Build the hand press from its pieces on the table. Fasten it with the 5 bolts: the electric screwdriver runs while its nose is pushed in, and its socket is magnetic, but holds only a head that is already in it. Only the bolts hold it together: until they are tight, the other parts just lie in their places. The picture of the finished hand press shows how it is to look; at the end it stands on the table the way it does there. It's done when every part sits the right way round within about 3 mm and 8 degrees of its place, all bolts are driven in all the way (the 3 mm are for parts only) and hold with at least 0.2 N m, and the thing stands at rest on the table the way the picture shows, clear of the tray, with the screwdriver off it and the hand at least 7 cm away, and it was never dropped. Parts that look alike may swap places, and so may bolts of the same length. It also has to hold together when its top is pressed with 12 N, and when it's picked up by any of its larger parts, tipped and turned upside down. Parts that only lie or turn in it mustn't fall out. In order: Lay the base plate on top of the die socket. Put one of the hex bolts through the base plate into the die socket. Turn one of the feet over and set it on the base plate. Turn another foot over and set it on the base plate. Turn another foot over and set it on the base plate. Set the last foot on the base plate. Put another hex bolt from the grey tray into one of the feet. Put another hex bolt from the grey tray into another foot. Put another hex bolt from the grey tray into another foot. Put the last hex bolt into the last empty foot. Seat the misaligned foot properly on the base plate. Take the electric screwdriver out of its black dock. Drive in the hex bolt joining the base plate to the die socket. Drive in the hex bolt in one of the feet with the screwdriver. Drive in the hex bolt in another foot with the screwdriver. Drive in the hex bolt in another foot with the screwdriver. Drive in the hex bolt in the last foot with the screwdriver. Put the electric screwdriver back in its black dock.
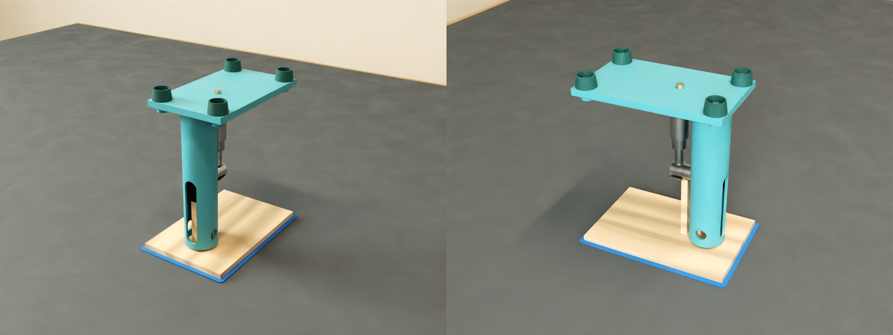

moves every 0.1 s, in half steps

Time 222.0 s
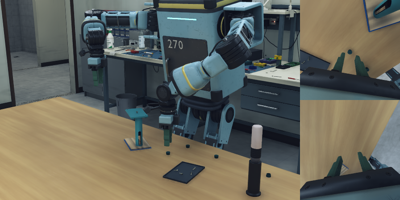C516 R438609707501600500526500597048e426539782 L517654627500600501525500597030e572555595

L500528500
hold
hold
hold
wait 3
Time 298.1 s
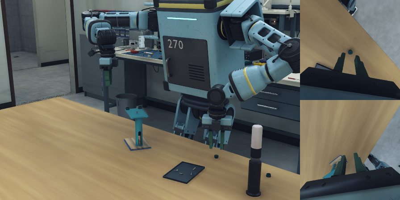C516 R449608699500600500518500598024e424540771 L564655617501600501597499474030e627560598

R433506547502514501500 L500520500
R454506533502510501500 L500506500
R475504516
R491502505
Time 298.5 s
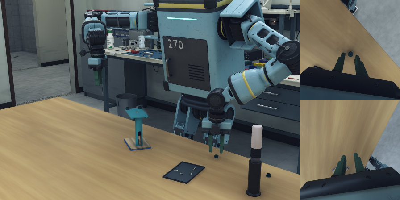C516 R439609706500600500526500597024e426541781 L564657618500600500597500474030e626561598

hold
hold
hold
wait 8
L500502500500500500503
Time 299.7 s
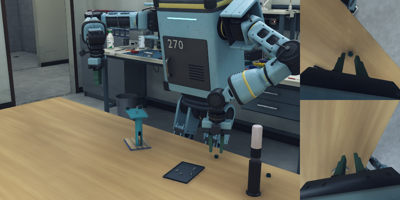C516 R438609706500600500526500597024e426541781 L564657617500600500597500474030e626561598

L501512498
L501520496e490502497
L502524497500500500495
L500520497
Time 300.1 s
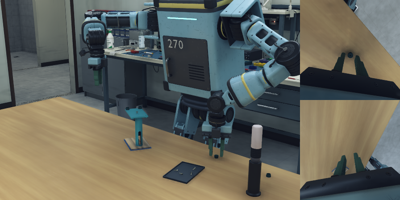C516 R438609706500600500526500597024e426541781 L564661617501600500597500474028e624562598

L502512501
hold
L500500500
L500500500500500500472
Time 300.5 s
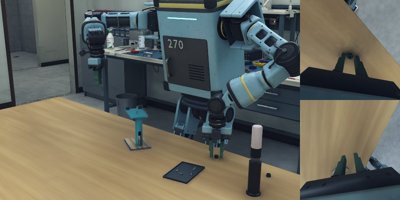C516 R438609706500600500526500597024e426541781 L564662617500600500597500474021e624562598

hold
hold
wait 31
R501498496498500499500 L500498500
R506492479492498494500 L500484500
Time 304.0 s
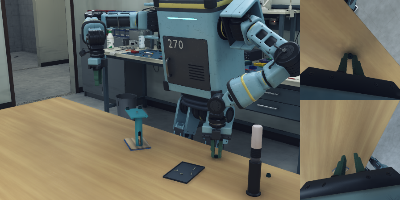C516 R438609706500600500526500597024e426541781 L564662617501600500597500474016e624562598

R512484461481496488500 L500464500502500501500
R520476445469494481500 L492442504505500504500
R526472434461494475500e501500511 L481428511511498506500
R527470432456492471500 L463418522520496510500
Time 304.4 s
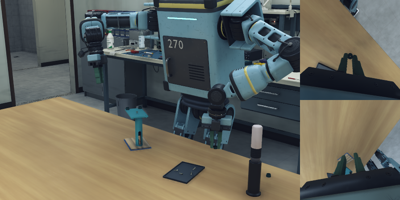C516 R442605697511598483524514596024e426541782 L563653618498600503597502475016e628557598

R526472434455490470500 L448418528526494515500
R523472437453490469500 L437416530531494519500
R524472440453492469500 L432418533536494522500
R525472444454492467500 L426422534539492525500
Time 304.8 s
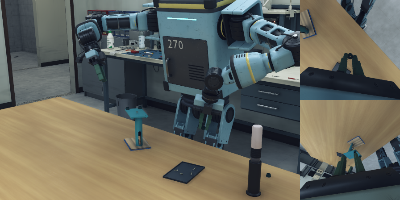C516 R447599683534583455523539589024e427545784 L552635623486596522596518481016e630553598

R527472445456492466500 L422424533542492527500
R529470446456492466500 L420424532545492530500e486494495
R530470445454490465500 L417422529546492533500
R531470443457490464500 L415424525544490534500
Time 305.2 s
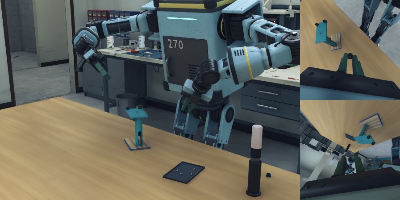C516 R454591669557548433532562572024e428554782 L532615631462577552589545498016e627551597

R535474441458492463500 L415426523544490534500
R540472438458492463500e519598452 L411426517544490534500
R546474437461492465500e531610443 L410428512542490535500
R552482436472494474500e536598440 L411432505540490533500
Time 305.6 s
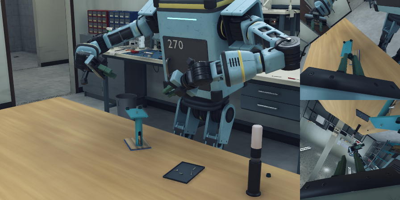C516 R462586656569510429546570555024e432574772 L513599635442545568575563522016e620558595

R552488442484498485500e535574444 L410434496537492534500
R544496456493500492500 L407444489534492531500
R529500472 L407454486530492526500
R513500487 L413472491524494521500
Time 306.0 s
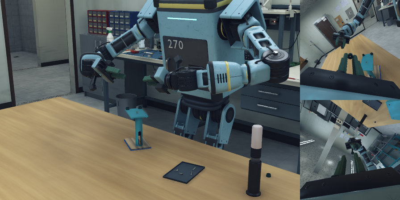C516 R471584646570500429550570550024e437585763 L493587632432513572558570542016e607569596

L424488504518496516500
L434498527511496511500e440534512
L444500543505498506500
L460500540
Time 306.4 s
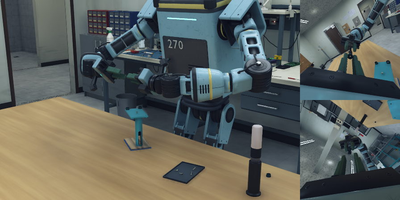C516 R472584646570500429551570550024e437585762 L479585637429500571550571550016e594577598

L472502529
L486502515
hold
hold
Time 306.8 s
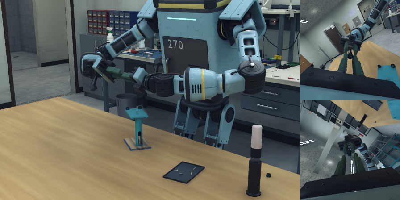C516 R472584646570500429551570550024e437585762 L475585641429500571550571550016e590578599

hold
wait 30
R502500497
R507502490
R510502487
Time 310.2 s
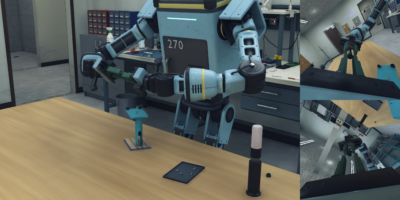C516 R473584645570500429551570550024e437585761 L475585641429500571550571550016e590578599

R510500487
R510500487
R509500489
R509500492
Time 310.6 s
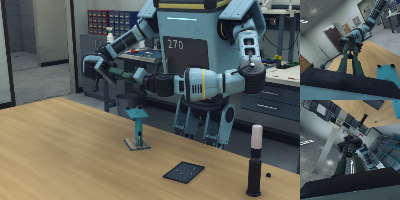C516 R475584642570500429550570550024e438586759 L475585641429500571550571550016e590578599

R506500495
R505500496
hold
hold
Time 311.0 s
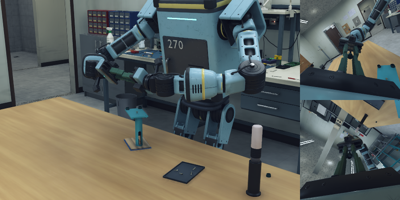C516 R476584642570500429551570550024e438586758 L475585641429500571550571550016e590578599

hold
hold
hold
hold
R501500498
R502500497
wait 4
R501500498500500500476
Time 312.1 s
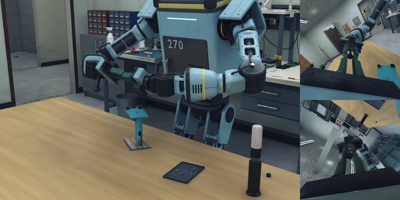C516 R476584641570500429551570550024e438586758 L475585641429500571550571550016e591578599

hold
hold
hold
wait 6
L499498502502500501514
